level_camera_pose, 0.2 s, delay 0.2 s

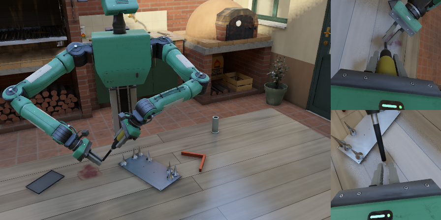R -324 776 1126, 71 70 -1, -2 0 -100, 14. L -228 670 1125, -64 76 0, -38 -32 87, 34. Base. Camera 1637, -1 42 91, 100 2 0
R419694532571570499498500400014 L443667531436576500462468587034 B500500500

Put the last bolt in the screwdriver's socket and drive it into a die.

R416691532 L448664536439579500461470587000
